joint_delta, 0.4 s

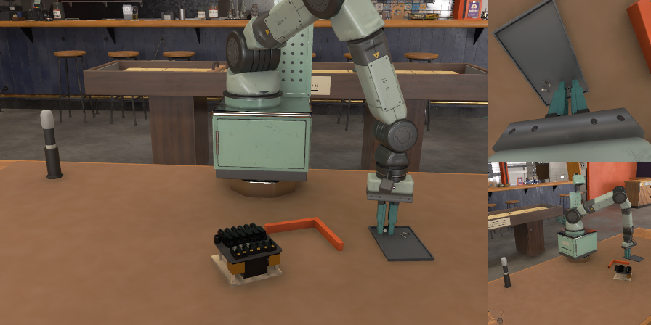R joints -30 60 24 112 -65 23 -68, 276 297 16, 0 0 -100, -10 -100 0, 12. Camera 1282 79 502, -94 -10 -32, -10 99 0

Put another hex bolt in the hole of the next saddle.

R517505508488508511476500
